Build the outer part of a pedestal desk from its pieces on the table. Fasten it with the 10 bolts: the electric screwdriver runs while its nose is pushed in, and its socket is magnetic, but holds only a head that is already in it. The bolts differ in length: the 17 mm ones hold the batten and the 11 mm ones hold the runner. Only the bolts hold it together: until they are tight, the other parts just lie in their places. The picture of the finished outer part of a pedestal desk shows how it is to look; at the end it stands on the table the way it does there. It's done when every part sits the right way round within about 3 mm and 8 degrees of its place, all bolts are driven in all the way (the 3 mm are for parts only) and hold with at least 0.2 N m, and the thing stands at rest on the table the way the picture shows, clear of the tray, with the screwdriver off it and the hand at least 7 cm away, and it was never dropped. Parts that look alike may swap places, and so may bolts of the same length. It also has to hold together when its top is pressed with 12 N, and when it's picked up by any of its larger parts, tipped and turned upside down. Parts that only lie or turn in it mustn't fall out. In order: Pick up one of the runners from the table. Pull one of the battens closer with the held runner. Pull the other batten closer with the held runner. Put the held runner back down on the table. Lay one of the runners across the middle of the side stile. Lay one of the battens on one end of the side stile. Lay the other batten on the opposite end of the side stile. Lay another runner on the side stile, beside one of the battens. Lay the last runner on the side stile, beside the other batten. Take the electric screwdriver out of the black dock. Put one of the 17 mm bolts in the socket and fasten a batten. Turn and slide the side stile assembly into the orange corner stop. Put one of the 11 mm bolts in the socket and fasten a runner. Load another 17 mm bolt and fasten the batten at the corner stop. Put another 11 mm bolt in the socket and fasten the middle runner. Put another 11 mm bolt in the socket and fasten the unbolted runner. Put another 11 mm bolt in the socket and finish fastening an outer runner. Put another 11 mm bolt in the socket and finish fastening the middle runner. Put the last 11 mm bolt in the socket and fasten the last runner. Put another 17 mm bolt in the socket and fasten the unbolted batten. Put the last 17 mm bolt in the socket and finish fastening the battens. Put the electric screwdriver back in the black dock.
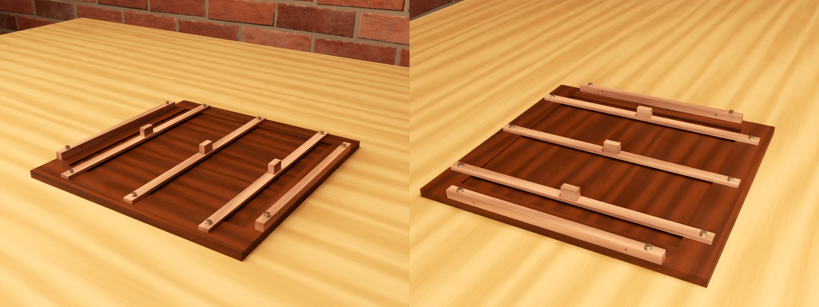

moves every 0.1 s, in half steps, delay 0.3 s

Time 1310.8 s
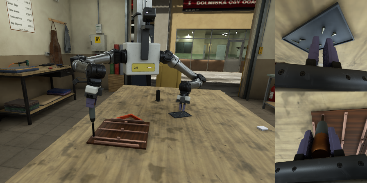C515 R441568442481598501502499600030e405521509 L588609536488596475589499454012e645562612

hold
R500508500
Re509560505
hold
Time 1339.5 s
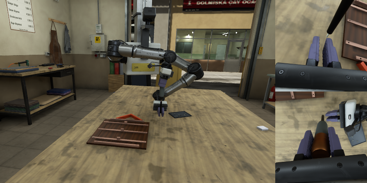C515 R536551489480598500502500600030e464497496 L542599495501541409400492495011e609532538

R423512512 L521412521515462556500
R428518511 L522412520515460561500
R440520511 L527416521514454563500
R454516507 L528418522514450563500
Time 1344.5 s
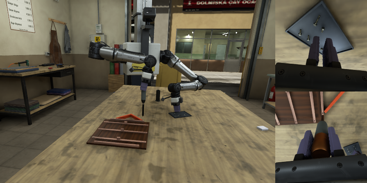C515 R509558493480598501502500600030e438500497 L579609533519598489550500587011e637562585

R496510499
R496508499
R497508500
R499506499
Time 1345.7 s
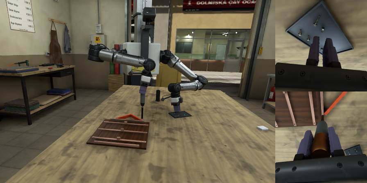C515 R508564493480598501502500600030e438504496 L579609533519598489550500587011e637562585

R500508500
R500508500
R500498500
hold
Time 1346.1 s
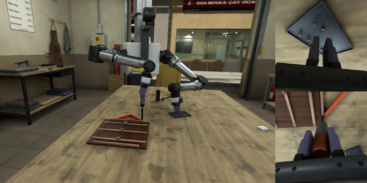C515 R508565493480598501502500600030e438504496 L579609533519598489550500587011e637562585

hold
hold
hold
hold
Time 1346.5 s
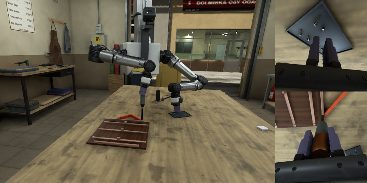C515 R508565493480598501502500600030e438504496 L579609533519598489549500587011e637562585

hold
hold
hold
hold
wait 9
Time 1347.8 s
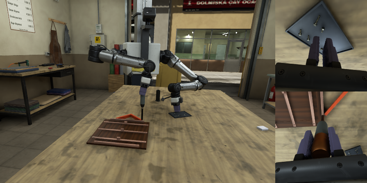C515 R508565493480598501502500600030e438504496 L579609533519598489550500587011e637562585

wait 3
R500500500
hold
R503502503
R505502507
R502502504
R496502496
R497500495
R506500502
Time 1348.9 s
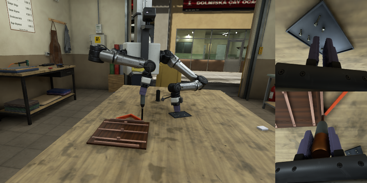C515 R509565494479598500502501600030e439504496 L579609532519598489550500587011e637562585

R504500504
R496500499
R494500498
R504500501
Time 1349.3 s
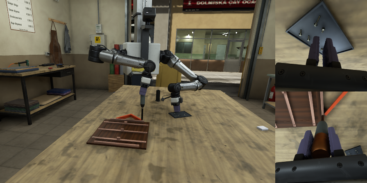C515 R509565493479598500502500600030e439504496 L579609533519598489550500587011e637562585

hold
R503500500
R497500500
hold
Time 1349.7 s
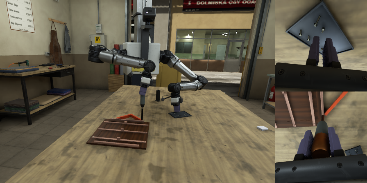C515 R509565493479598500502500600030e439505496 L579609533519598489550500587011e637562585

hold
hold
hold
hold
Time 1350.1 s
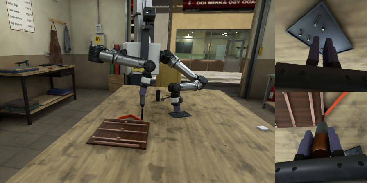C515 R508565493480598500502500600030e438505496 L579609533519598489550500587011e637562585

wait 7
R500502500
R500506500
R500508500
R500510500
R500510500
hold
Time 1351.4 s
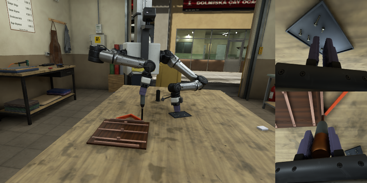C515 R508565493479598500502500600030e438505496 L579609532519598489550500587011e637562585

hold
hold
hold
hold
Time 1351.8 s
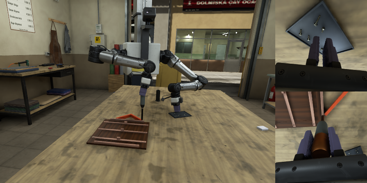C515 R508566493479598501502500600030e438505496 L579609532519598489550500587011e637562585

hold
hold
R499508501
hold
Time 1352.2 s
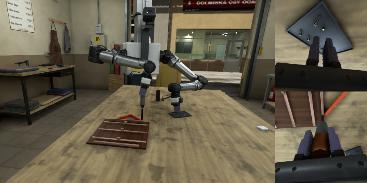C515 R508566493479598501502500600030e438505496 L579609532519598489550500587011e637562585

hold
hold
hold
hold
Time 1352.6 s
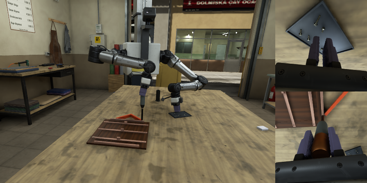C515 R508566493480598501502500600030e438505496 L579609532519598489550500587011e637562585

hold
hold
hold
Re487588502
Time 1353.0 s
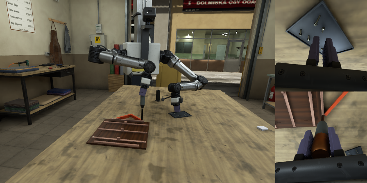C515 R508566493480598501502500600030e438505496 L579609532519598489550500587011e637562585

R500508500
hold
R500504500
R500506500
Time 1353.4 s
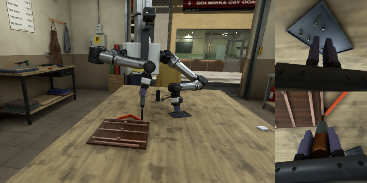C515 R509567493479598501502500600029e437516496 L579610532519598489550500587011e638564584

hold
R499508501
hold
hold
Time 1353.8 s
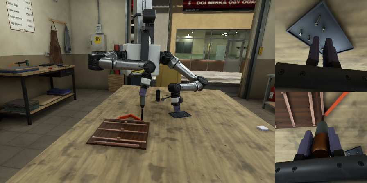C515 R508566493479598501502500600030e437516496 L579609532519598489550500587011e638564584

hold
hold
R501508501
hold
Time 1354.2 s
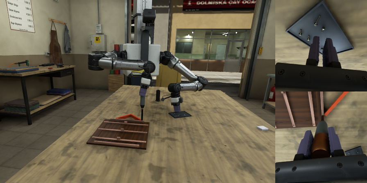C515 R508567493480598501502500600030e436516497 L579609532519598489550500587011e638564584

hold
hold
hold
R500508500
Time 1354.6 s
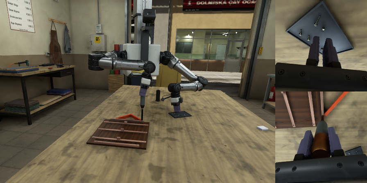C515 R508567493479598501502500600030e437516496 L579609532519598489550500587011e638564584

hold
hold
hold
hold
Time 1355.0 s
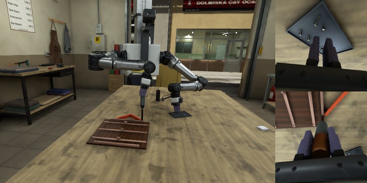C515 R508567493479598501502500600030e437516496 L579609533519598489550500587011e638564584

hold
R499508501
hold
hold
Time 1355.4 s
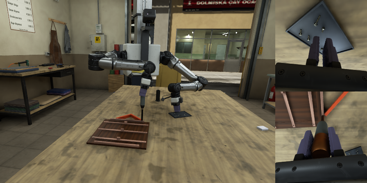C515 R508567493479598501502500600030e437516496 L579609533519598489550500587011e638564584

hold
hold
hold
R500508500
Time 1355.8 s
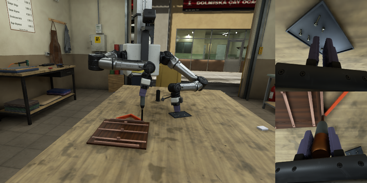C515 R508567493480598501502500600030e437517497 L579609532519598489550500587011e638564584

hold
hold
hold
hold
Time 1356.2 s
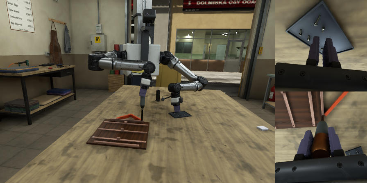C515 R508567493480598501502500600030e437517496 L579609533519598489549500587011e638564584

L500504500
L500508500500498500500
R501508501 L499512501
L499512501500496500500
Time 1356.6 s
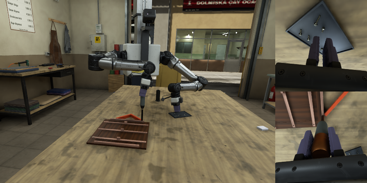C515 R508567493480598501502500600030e437517496 L579609532519598489549500587011e638564584

L499510501
L499508501500498500500
L500510503500498500500
L501510501
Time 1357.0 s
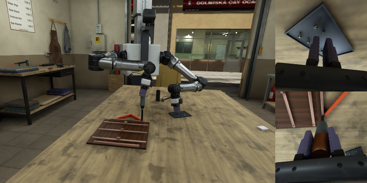C515 R508568493479598501502500600030e437517496 L579612532519598490548500588011e637565585

R499508501 L501508501
L501506501
L501506501
L501508501
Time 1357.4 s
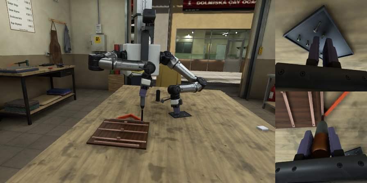C515 R508568493479598501502500600030e437517496 L579613533519598490547500588011e637566585

L501506501
L499506501
L499506501
L500500500
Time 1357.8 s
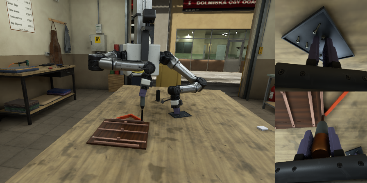C515 R508568493480598501502500600030e437517497 L579615533520598490547500588011e637567586

hold
hold
hold
L500500503
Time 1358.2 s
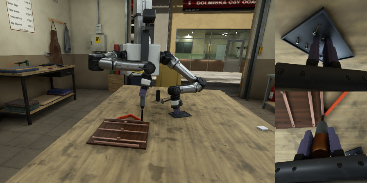C515 R508568493480598501502500600030e437517497 L579615533519598490547500588011e637567586

hold
hold
hold
hold
hold
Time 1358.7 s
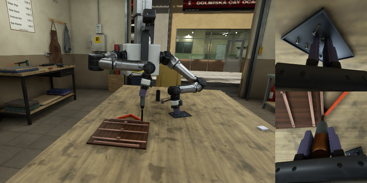C515 R508568493480598501502500600030e437517497 L579615533519598490547500588011e637567586

hold
hold
L500500500
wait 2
L503498500
hold
L504500501
L503502500
L501504501
hold
L499502501
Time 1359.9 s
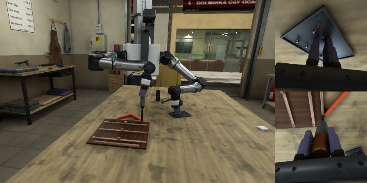C515 R508568493480598501502500600030e437517497 L580615532520598490547500588011e637566586

L499502501500500500488
hold
hold
hold
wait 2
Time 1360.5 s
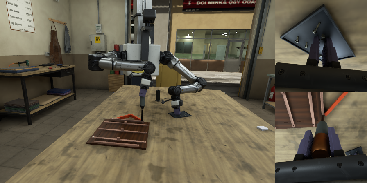C515 R508568493480598501502500600030e437517497 L580615532519598490547500588002e637566586

hold
hold
hold
hold
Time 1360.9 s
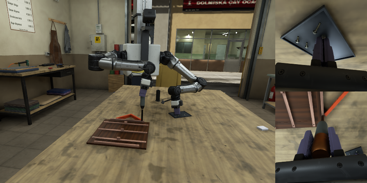C515 R508568493480598501502500600030e437517497 L580615532519598490547500588001e637566586

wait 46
R500504503
R500500506497500500500
R501498517490500499500
R501502535477500499500
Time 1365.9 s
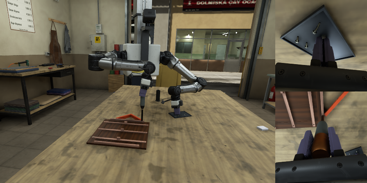C515 R508568493480598501502500600030e437517497 L580615532519598490547500588001e637566586

R500506551469500499500
R499508555465500501500
R499510555465500501500e528488495
R500514554465500501500e544468493
